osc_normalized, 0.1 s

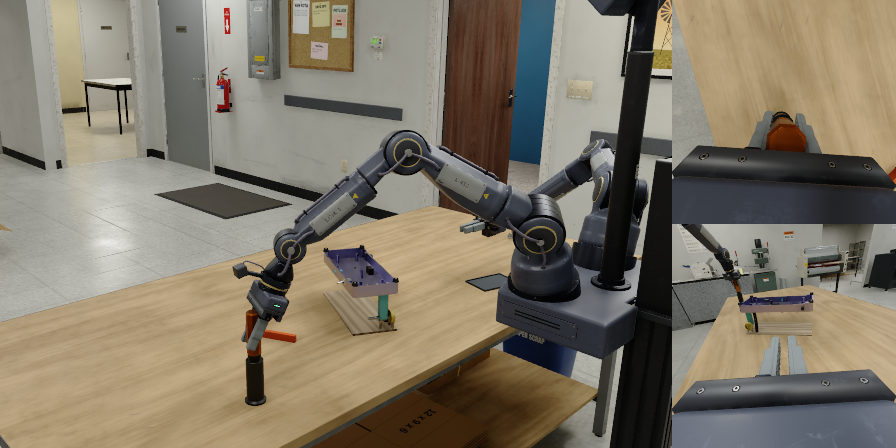R 536 -205 187, 26 96 -11, 97 -26 -1, 10. L 425 719 147, 15 39 -91, 94 -35 1, 29. Base. Camera -645 1482 793, 70 -66 -28, -69 -73 1

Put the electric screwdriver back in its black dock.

[0.000, 0.000, 0.000, 0.000, 0.000, 0.000, 0.82, 0.000, 0.000, 0.000, 0.000, 0.000, 0.000, 0.05, 0.000, 0.000, 0.000]
